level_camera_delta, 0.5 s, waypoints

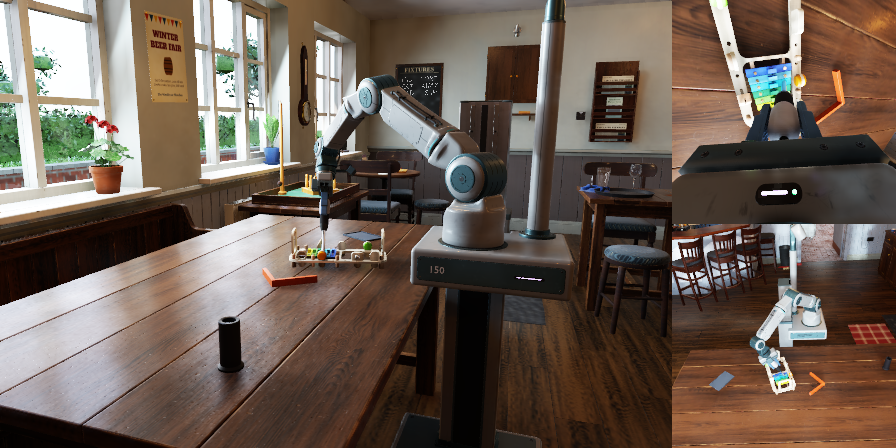R -37 286 1633, -3 91 -42, -3 -42 -91, 34. Base. Camera 444, 0 19 98, 100 0 0

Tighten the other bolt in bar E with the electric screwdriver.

R502476495518500499466 B500500500
